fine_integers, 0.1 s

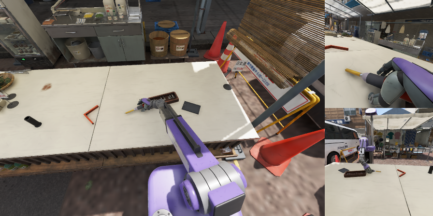R 680 293 787, -1 56 -83, 86 42 27, 54, tips 15 13 122, 21 82 123, 4 82 123, -12 83 120, -28 84 106. Base. Head -5 54. Camera 29 165 1653, 58 -5 -81, -9 -100 0
67990,29295,78729,-13638,-23823,-7178,5416,1515,1301,12219,2080,8197,12306,357,8237,12314,-1238,8266,11960,-2776,8409,10582,0,0,0,-877,9425

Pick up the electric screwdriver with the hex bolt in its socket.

68040,29314,78465,-13647,-23837,-7159,4552,1515,1800,12219,2080,7797,12306,357,7728,12314,-1238,7767,11960,-2775,7948,10684,0,-8,0,-882,9417
